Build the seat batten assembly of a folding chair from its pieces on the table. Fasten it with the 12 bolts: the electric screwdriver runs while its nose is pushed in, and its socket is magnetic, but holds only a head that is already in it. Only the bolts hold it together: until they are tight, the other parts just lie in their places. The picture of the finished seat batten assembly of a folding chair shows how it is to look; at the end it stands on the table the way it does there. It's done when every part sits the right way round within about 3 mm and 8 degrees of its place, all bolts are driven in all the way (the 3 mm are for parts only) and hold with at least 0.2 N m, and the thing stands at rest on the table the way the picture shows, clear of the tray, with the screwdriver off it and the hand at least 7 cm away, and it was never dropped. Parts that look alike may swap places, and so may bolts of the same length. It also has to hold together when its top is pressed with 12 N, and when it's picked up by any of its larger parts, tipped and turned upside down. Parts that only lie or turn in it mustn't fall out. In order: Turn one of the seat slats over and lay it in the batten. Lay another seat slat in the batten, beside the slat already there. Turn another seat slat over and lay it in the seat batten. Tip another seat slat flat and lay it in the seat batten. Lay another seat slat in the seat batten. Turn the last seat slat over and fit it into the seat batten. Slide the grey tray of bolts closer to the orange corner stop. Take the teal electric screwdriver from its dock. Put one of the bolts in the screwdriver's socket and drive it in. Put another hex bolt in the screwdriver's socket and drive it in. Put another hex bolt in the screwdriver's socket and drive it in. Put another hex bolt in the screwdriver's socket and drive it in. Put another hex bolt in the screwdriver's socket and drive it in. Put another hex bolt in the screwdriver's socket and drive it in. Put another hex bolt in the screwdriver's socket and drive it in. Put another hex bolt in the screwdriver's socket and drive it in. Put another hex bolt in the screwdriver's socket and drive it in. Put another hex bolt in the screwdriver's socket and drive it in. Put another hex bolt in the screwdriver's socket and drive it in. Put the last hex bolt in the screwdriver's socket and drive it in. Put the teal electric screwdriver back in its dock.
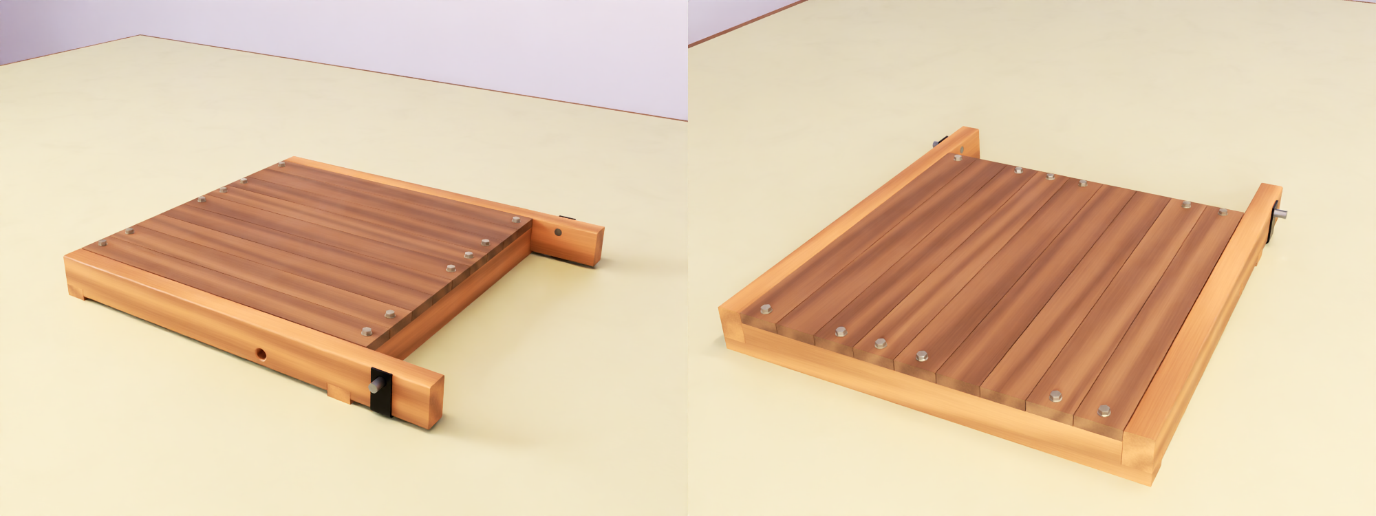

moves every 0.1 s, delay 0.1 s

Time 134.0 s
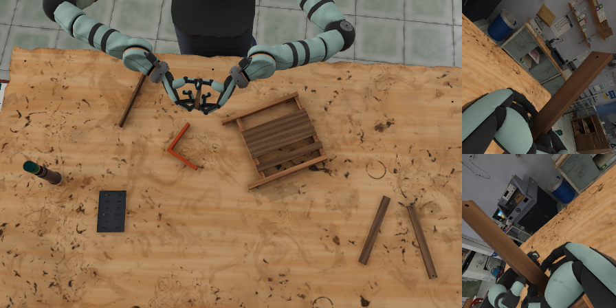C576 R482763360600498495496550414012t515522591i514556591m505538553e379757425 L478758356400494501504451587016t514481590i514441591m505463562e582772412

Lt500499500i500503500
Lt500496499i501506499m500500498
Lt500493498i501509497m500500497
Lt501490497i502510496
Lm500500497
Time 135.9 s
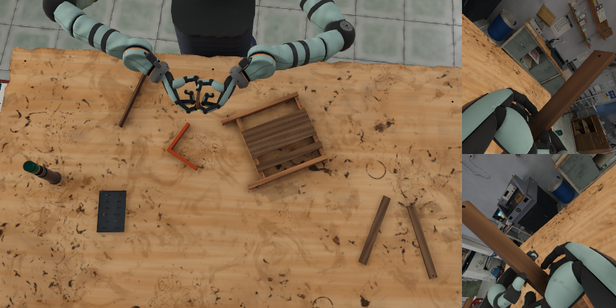C576 R482763360600498495496550414026t513513591i513566591m505536559e379757425 L478758356400494501504451587012t514478590i515444591m505462553e582772412

hold
hold
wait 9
R499499502 Lt502490497
R494499501 L501499502
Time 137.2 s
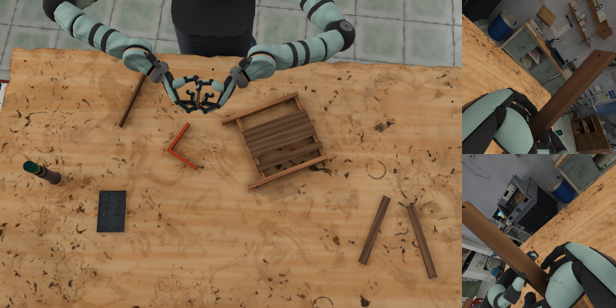C576 R482763360600499495496550414025t513513591i513565591m505536562e379757425 L478758356400494501504451587012t514478590i515444591m505462553e582772412

R488498501 L502499502
R481497502 L503500502500500499500t501490496
R477497502 L505502502500500498500
R481498502 L510507505499500495500
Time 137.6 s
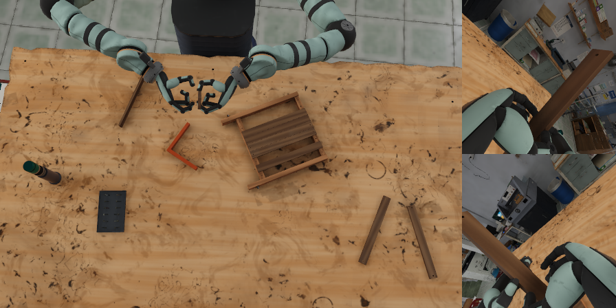C576 R475762360600498494496550414025t513513591i513565591m505536562e374759429 L479758357400495501503451587012t515478591i515444591m505462553e584772413

R489498502 L514514508499501491500
R496499502 L519521511499501487500
L522526513499501484500
L524530515499502482500
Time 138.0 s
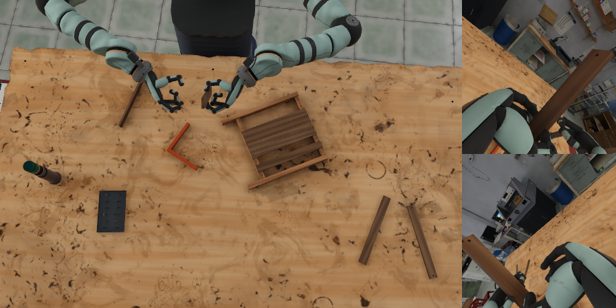C576 R470762360600499494496550414025t513513591i513565591m505536562e372760431 L487769361401514501495453588012t515478590i515444591m505462553e590770418

L525533515500502481500
R500498501 L524534515500502480500
L522534515499502480500
L522532515499502480500
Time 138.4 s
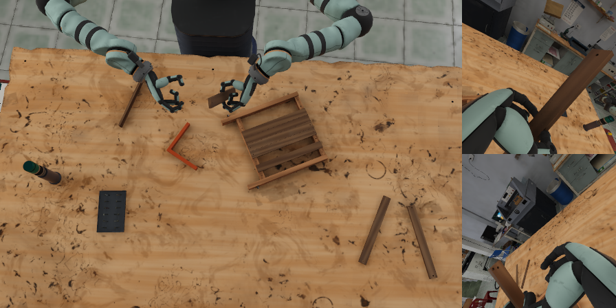C576 R470762360600498495496550414025t513513591i513565591m505536562e372760431 L497783366408538503485457589012t515478590i515444591m505462553e597768424

L523532514499501480500
L523533514499501480500
L522534514499502481500
L521535514500502481500
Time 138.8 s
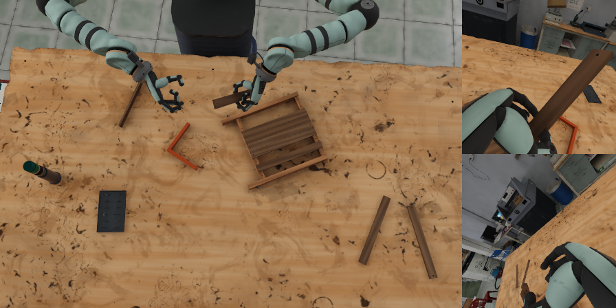C576 R470762360600498495496550414025t513513591i513565591m505536562e372760431 L509801373425566504474466590012t515478590i515444591m505462553e601767428

L522535514500502480500
L522533514499501480500
L521531515499501481500
L521531515499502481500
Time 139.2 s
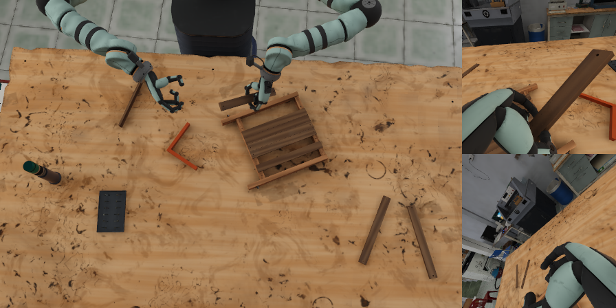C576 R470762360600498495496550414025t513513591i513565591m505536562e373760431 L518816378445583504468474591012t515478590i515444591m505462553e602768430

L522533515499502481500
L522534516499501481500
L521534516499501481500
L518530514500501483500
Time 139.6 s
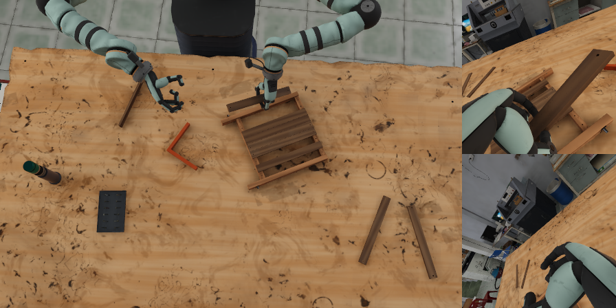C576 R470762360600499494496550414025t513513591i513565591m505536562e373760430 L529832384471596503464486592012t515478590i515444591m505462553e602773429

L514524511500501486500
L510516508500501490500e495505494
L507508505499500494500
L503503503
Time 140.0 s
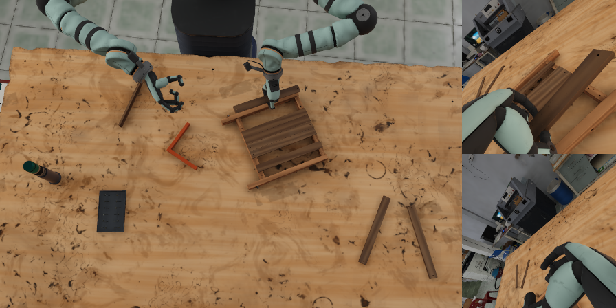C576 R470762360600498494496550414025t513513591i513565591m505536562e373760430 L535842388489599503464493593012t515478590i515444591m505462553e601775428

L501500501500500499500
hold
hold
hold
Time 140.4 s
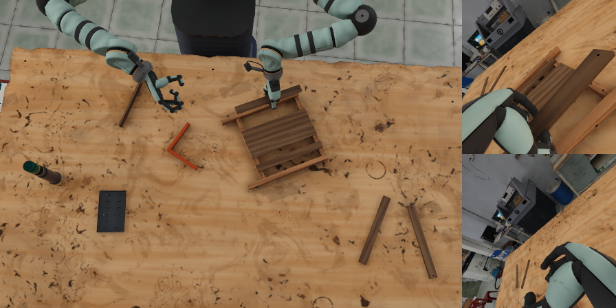C576 R470762360600498494496550414025t513513591i513565591m505536562e372760430 L536842388490600503464494593012t515478590i515444591m505462553e601776427

hold
hold
hold
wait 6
Li501512494
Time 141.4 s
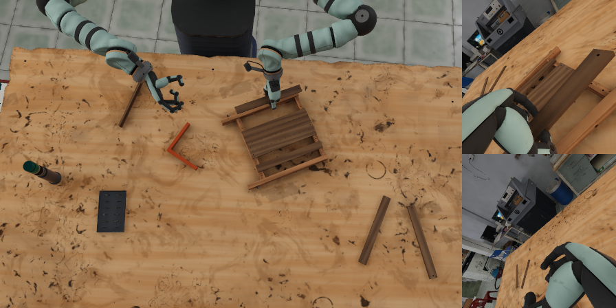C576 R470762360600498494496550414025t513513591i513565591m505536562e373760430 L536842388490599503464494593012t515478590i515444591m505462553e601776427

hold
hold
Li502511495
L501502499
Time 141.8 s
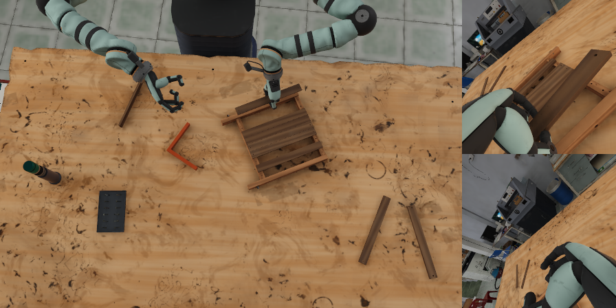C576 R470762360600498494496550414025t513513591i513565591m505536562e373760430 L536842388490599503464494593012t515478590i514445591m505462553e601776427

L504508494499499499500
L506515488498498498500
L508521482497498497500
L508522483497498497500
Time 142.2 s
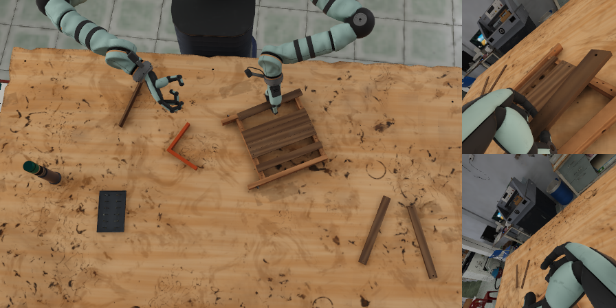C576 R470762360600499494496550414025t513513591i513565591m505536562e373760430 L538849383493600501461497592012t515478590i514445591m505462553e599780426

L506518489497498498500
L503513496498499499500
L501509500
L500506500
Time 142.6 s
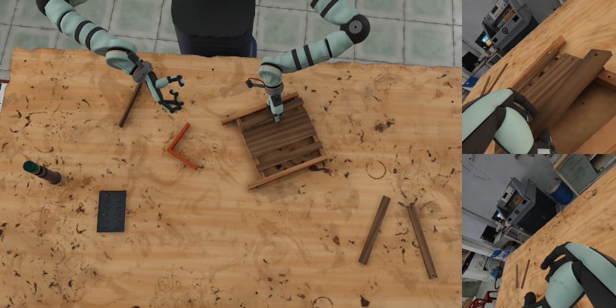C576 R470762360600499494496550414025t513513591i513565591m505536562e372760431 L540856379495600498460500591012t515478590i514445591m505462553e598785425

L500504500
L500502501500501499500
L499502502500502499500
L499502501500502500500
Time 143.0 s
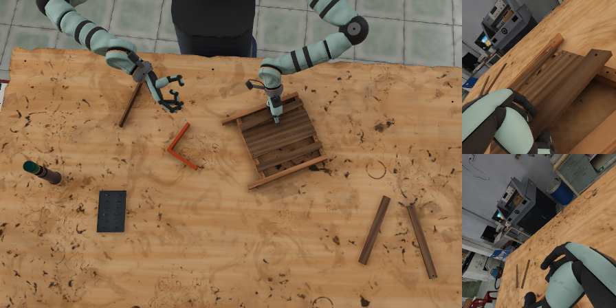C576 R470762360600498494496550414025t513513591i513565591m505536562e372760430 L540859379496600498461500592012t515478590i514445591m505462553e598786425

L500502501500502500500
L500501501500502499500t500490496
L501500501499502499500
L500500501
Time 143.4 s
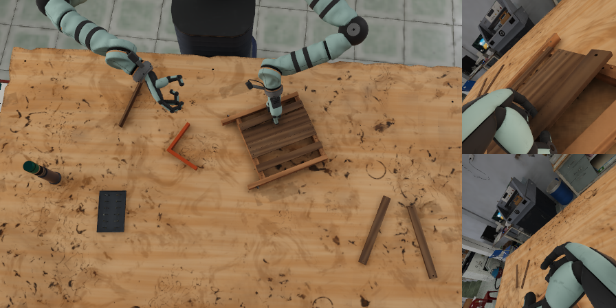C576 R470762360600498494496550414025t513513591i513565591m505536562e372760430 L540860379497600498464501593012t515478590i514445591m505462553e598787425

L500500501499501499500
L500500501499502499500
hold
L500500500
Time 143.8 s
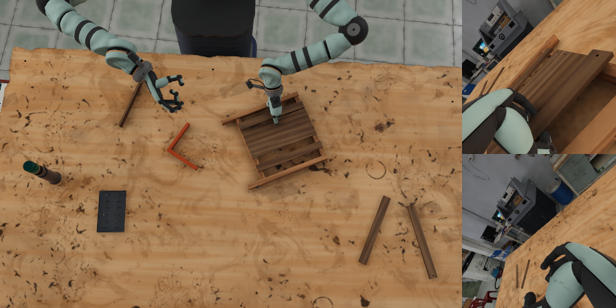C576 R470762360600498494496550414025t513513591i513565591m505536562e373760430 L540860379498600497466502594012t515478590i515445591m505462553e598787426

L500500500499501500500
hold
hold
L501499501500500500500t500495498i501506498
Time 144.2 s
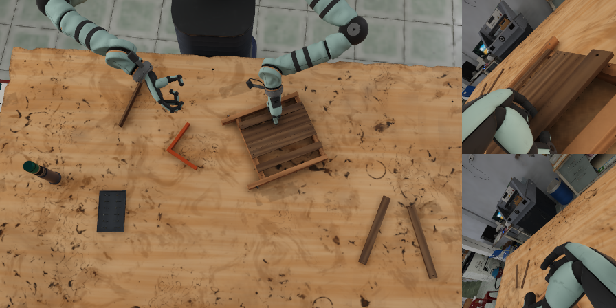C576 R470762360600498494496550414025t513513591i513565591m505536562e373760430 L540860379498600496467503594012t515478591i515444591m505462553e598787426

Lt500500499i500501500
Lt500501500i500499500
Lt500502500i500499500
Lt500501500
Li500499500
Lt499502499i499497500
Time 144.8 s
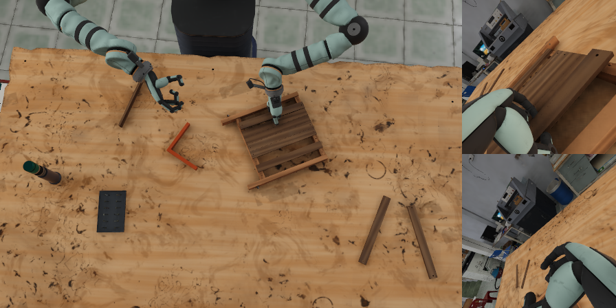C576 R470762360600498494496550414025t513513591i513565591m505536562e373760430 L540860379498600496467503594015t515480591i515443590m505462553e598787426

hold
Lt499504500i499495501m500500502
Lt499502500m500500505
L499496501t500501500m500502506
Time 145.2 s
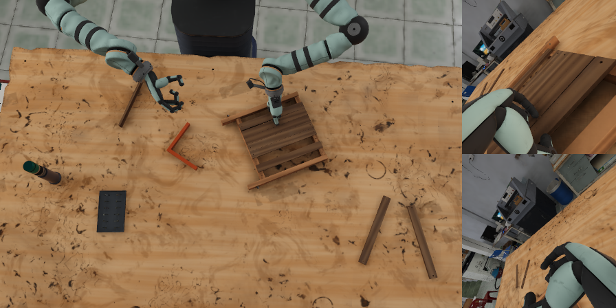C576 R470762360600498494496550414025t513513591i513565591m505536562e373760430 L540860379498600496467503594019t514484590i514440590m505462554e598787426

L498490500i499497501m500501506
L494481498i500499501m500500504
L487472496m500499503e492486490
L483470495m500500502
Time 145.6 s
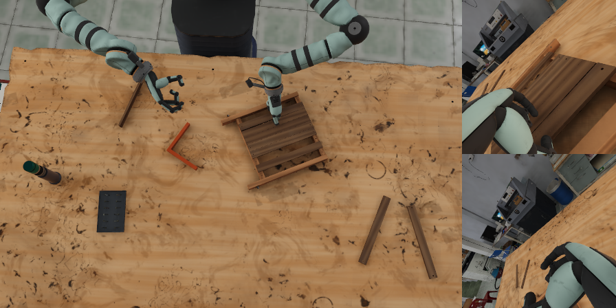C576 R471762360600499494496550414025t513513591i513565591m505536562e372760430 L539855378498600496467503594021t514484590i514437592m505463561e597783424

L484475495
L489484496
hold
hold
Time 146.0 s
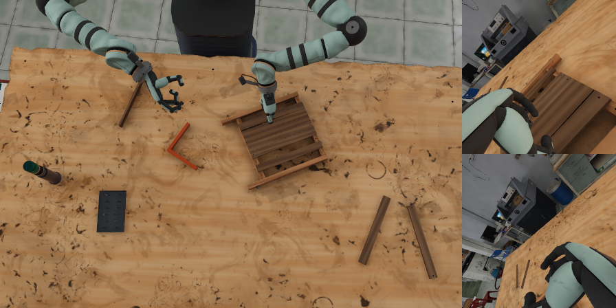C576 R470762360600498494496550414025t513513591i513565591m505536562e373760430 L533846376498600496467503594021t514484590i514437592m505464562e594780421

hold
hold
L500498501
hold
hold
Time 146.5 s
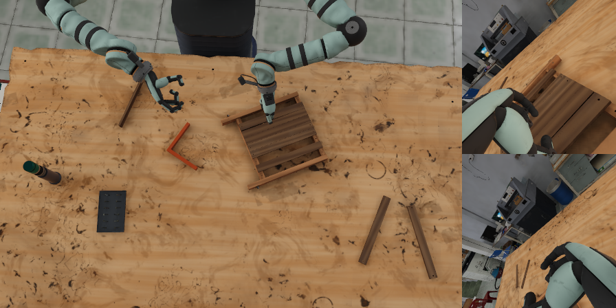C576 R470762360600498494496550414025t513513591i513565591m505536562e372760431 L533846376498600496467503594021t514484590i514437592m505464562e594780421

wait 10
L499499503t499503500i499497499
L496501507501500500500t499508502i499491502
L492503511503499501500t499513508i499486508
L488504514505499501500t500514512i500484513
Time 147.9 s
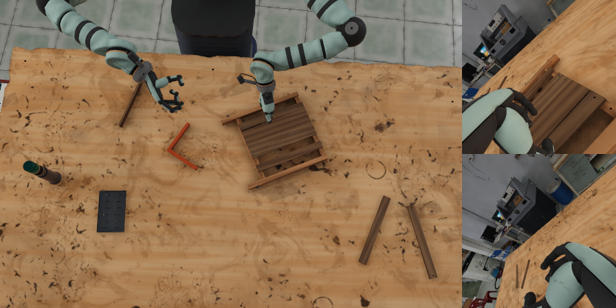C576 R470762360600498494496550414025t513513591i513565591m505536562e372760431 L531847378497600498466501594033t513491594i512428595m505464562e593781420

L485506517506499501500t501517511i500488510
L484507519506498501500t503513505i501492504
L484506519506498501500t500508500i501494499
L486507517506499501500i500496499
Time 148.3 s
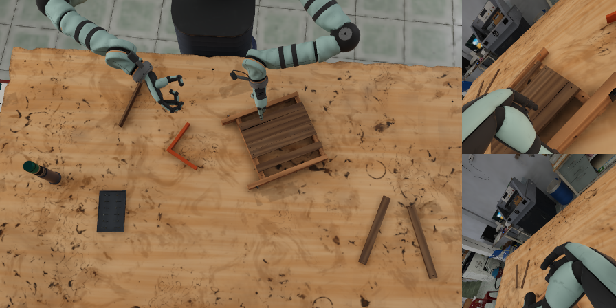C576 R470762360600498494496550414025t513513591i513565591m505536562e373760431 L524850386496600507464492593057t515509604i513413605m505464562e588784417

L489508514505499501500
L493509509503499501500t499501500
L497510504
L499509501
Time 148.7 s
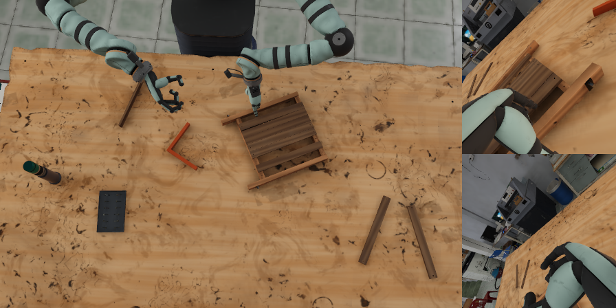C576 R470762360600498494496550414025t513513591i513565591m505536562e372760431 L521855390494599512463487592060t513511603i513411604m505464562e585787415

L501507499
L502503498
L501500498
L501498498
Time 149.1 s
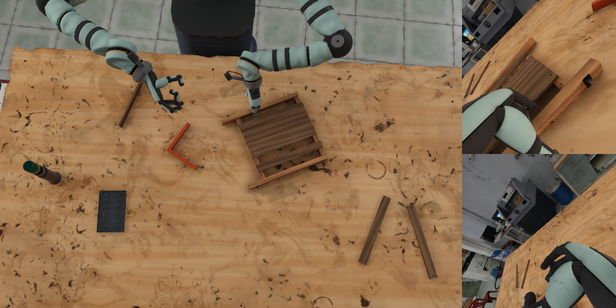C576 R470762360600498494496550414025t513513591i513565591m505536562e372760431 L521857389494599512463487592060t513510603i513411604m505464562e585788415

L501498499
L501496500
L501493501
L502489500499501500500
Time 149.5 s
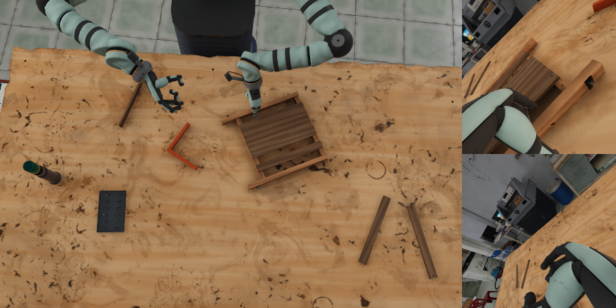C576 R470762360600498494496550414025t513513591i513565591m505536562e372760431 L521856389494599512463487592059t513510603i513412604m505464562e586788415

L506485495497501500500t500497501i500502501
L516482483493501499500t500492500i500507499
L524481474491502497500t500489497i500511495
L524482474491502497500t500488491i500512489
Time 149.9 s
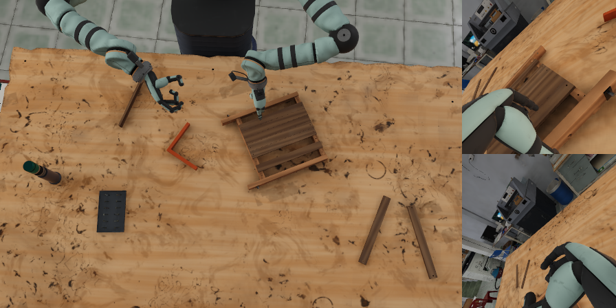C576 R470762360600498495496550414025t513513591i513565591m505536562e372760431 L528849381497600503465496594047t513502604i513421604m505464562e591783418

L519486480492502498500t500488487i500511488
L511492490495501499500t500490490i500510492
Lt500493496i500502499
Lt499498499i500501499m500500499
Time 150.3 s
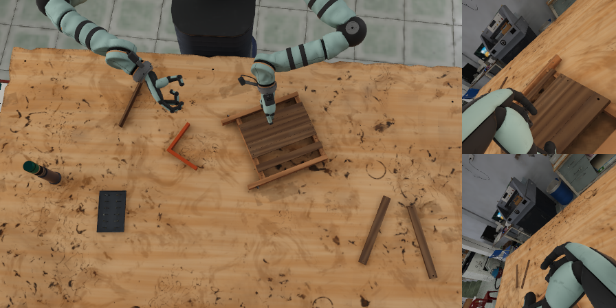C576 R470762360600498494496550414025t513513591i513565591m505536562e372760431 L533846375498600496467503594027t513489592i513433593m505464562e594781421

Lt500490497i501510497m500500497
Lt501487496i502515495
Lt501488496i502512496m500500497
Lt500503501i499495502m500500502
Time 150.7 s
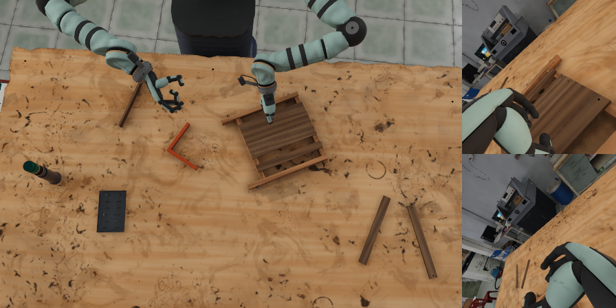C576 R470762360600498494496550414025t513513591i513565591m505536562e372760431 L533846375498600496467503594009t514477589i515446589m505464559e594781421

Lt500507502m500500503
hold
hold
hold
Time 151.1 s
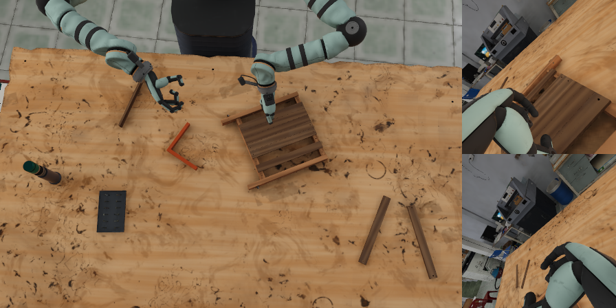C576 R470762360600498494496550414025t513513591i513565591m505536562e372760431 L533846375498600496467503594021t514484591i513437592m505464562e594781421

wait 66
B500501500
B500507500
B500517500
B500529500
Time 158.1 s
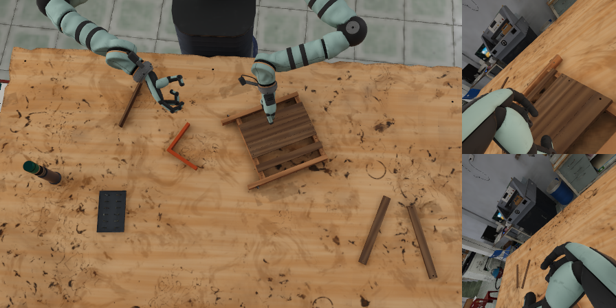C576 R474762359600498494496550414025t513513591i513565591m505536562e376760430 L537845375499600496467504594021t514484591i513437592m505464562e598781421

B500540500
R508498502 B500548500
B500555500
B499561500
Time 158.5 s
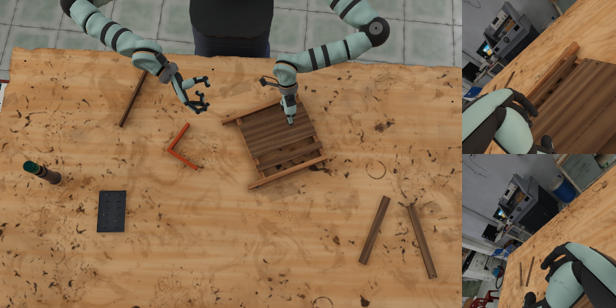C576 R495762359600499495496550414025t513513591i513565591m505536562e397759429 L557846374498600496467503594021t514484591i513437592m505464562e619781420

B499563500
B500563500
B500562500
B500558500
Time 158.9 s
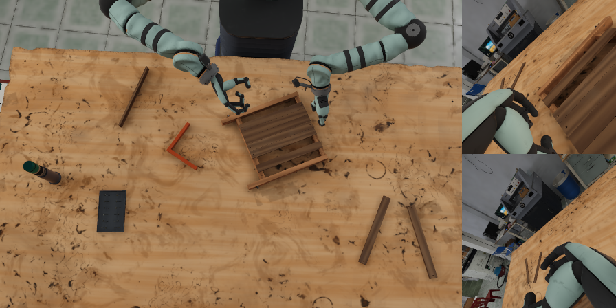C576 R523762358600499494496550414025t513513591i513565591m505536562e425760429 L585846374498600496467503594021t514484591i513437592m505464562e646781419

B500552500
B500543500
B500533500
L496497501 B500522500
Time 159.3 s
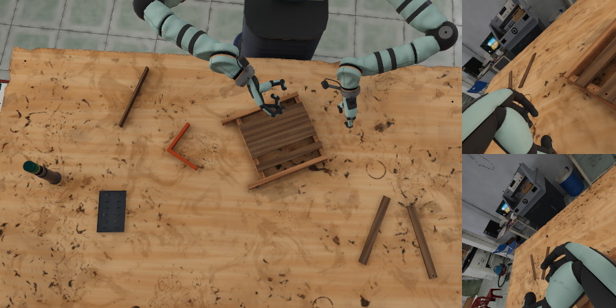C576 R544762357600499494496550414025t513513591i513565591m505536562e444760428 L607846373498600496467503594021t514484591i513437592m505464562e666781418

B500511500
hold
hold
hold
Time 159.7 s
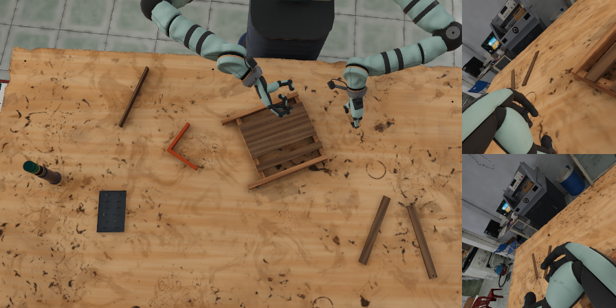C576 R545762357600498494496550414025t513513591i513565591m505536562e447760428 L607846372498600496467503594021t514484591i513437592m505464562e669781418

hold
hold
hold
hold
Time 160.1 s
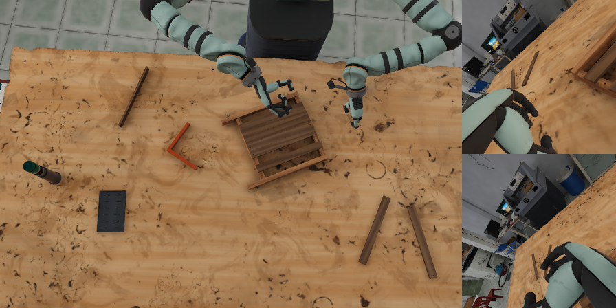C576 R545762357600499494496550414025t513513591i513565591m505536562e447760428 L608846372498600496467503594021t514484591i513437592m505464562e669781418

hold
hold
hold
hold
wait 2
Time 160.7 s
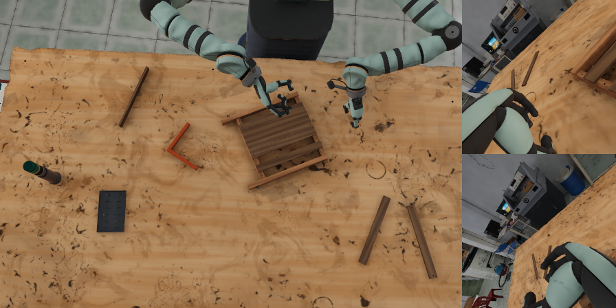C576 R545762357600498494496550414025t513513591i513565591m505536562e447760428 L607846372498600496467503594021t514484591i513437592m505464562e669781418

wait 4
R498500501499499501500t500501500i500499500
R492503500498498502500t500505499i501495499m500500499
R484508499496496503500t500509498i501491498m500500497
R476513498494494505500t501511498i502490497
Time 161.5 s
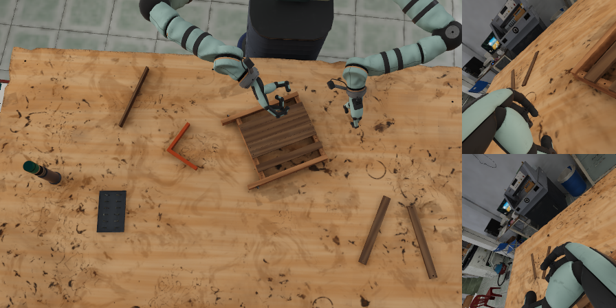C576 R541765356600501498497548412019t513517590i514561590m505536561e445763429 L607846372498600496467503594021t514484591i513437592m505464562e669781418

R469518497492492507500t500498501i499503501m500500502
R463522496491490508500
R459523496490489509500
R457523497489489509500t500497500
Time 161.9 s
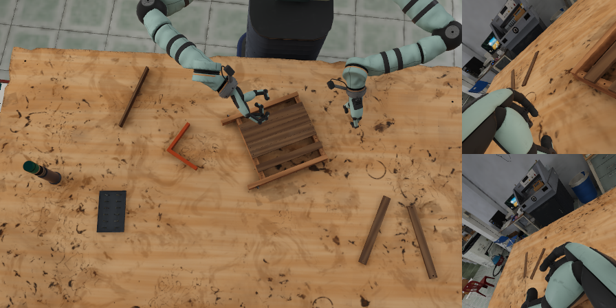C576 R525775355598514511505536407021t513516591i514563591m505536563e441776432 L607846372498600496467503594021t514484591i513437592m505464562e669781418

R458523498489489509500i500501500
R459524498489488509500
R459525499489488510500
R458524501489489510500e504523499
